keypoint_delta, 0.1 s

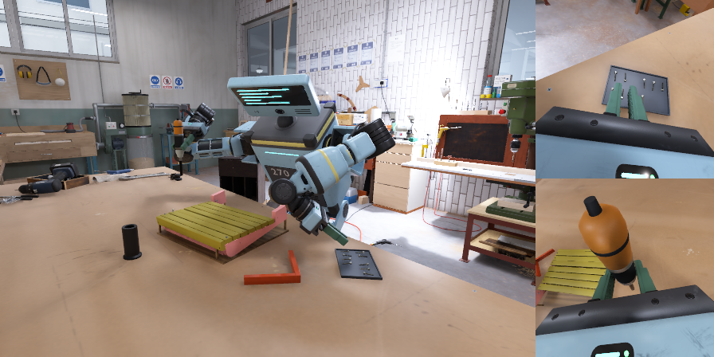R -337 131 1156, -34 57 -75, -91 -1 41, 35. L 201 339 769, 78 61 -9, -12 1 -99, 13. Base. Camera 1153, 0 22 98, 100 0 0

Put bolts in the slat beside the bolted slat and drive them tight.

R500500500468499515532499487 L503520499501497498501497498
